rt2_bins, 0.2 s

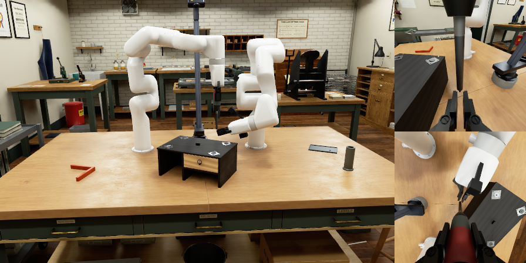R 261 79 340, 0 1 -100, 100 4 0, 36. L 271 104 158, -34 -88 -33, -93 36 0, 9. Camera 1756 -84 585, -96 4 -27, 5 100 -1

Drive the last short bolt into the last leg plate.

0 134 118 134 128 128 128 255 134 141 129 130 133 131 207
